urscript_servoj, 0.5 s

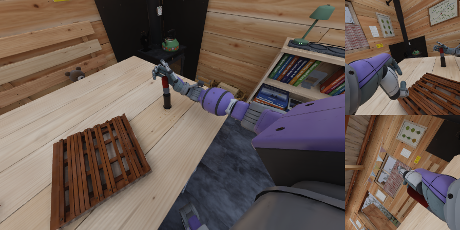R joints 61 47 -41 69 9 54 136, 583 -209 200, 2 96 26, 95 -10 30, 0, tips 64 96 80, 23 80 104, 5 79 108, -13 73 103. L joints 98 95 -75 117 140 -26 -35, 469 272 231, 20 -52 -83, -82 38 -43, 11, tips 18 -28 106, 17 -65 108, 6 -43 74, -10 -40 66. Torso joints 374. Base. Head -32 51. Camera 168 -40 487, 54 -33 -77, -53 -85 0
servoj([1.0612, 0.8142, -0.7221, 1.2106, 0.1553, 0.9485, 2.3658]) # right
rq_move(255) # right
set_thumb([0.064, 0.096, 0.080]) # right
set_index([0.023, 0.080, 0.104]) # right
set_middle([0.005, 0.079, 0.108]) # right
set_ring([-0.013, 0.073, 0.103]) # right
servoj([1.7021, 1.6626, -1.3102, 2.0422, 2.4420, -0.4622, -0.6139]) # left
rq_move(226) # left
set_thumb([0.018, -0.028, 0.106]) # left
set_index([0.017, -0.065, 0.108]) # left
set_middle([0.006, -0.043, 0.074]) # left
set_ring([-0.010, -0.040, 0.066]) # left
set_torso([0.374])
set_base([0.000, 0.000, 0.0000])
set_head([-0.5540, 0.8846])

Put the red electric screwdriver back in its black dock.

servoj([1.2258, 0.7944, -0.7706, 0.9142, 0.1070, 1.1349, 2.5012]) # right
set_thumb([0.064, 0.096, 0.079]) # right
set_index([0.024, 0.082, 0.105]) # right
set_middle([0.005, 0.084, 0.111]) # right
set_ring([-0.013, 0.079, 0.105]) # right
servoj([1.7016, 1.6628, -1.3093, 2.0428, 2.4389, -0.4615, -0.6104]) # left
rq_move(227) # left
set_thumb([0.017, -0.029, 0.106]) # left
set_middle([0.006, -0.043, 0.075]) # left
set_base([0.000, 0.000, -0.0001])
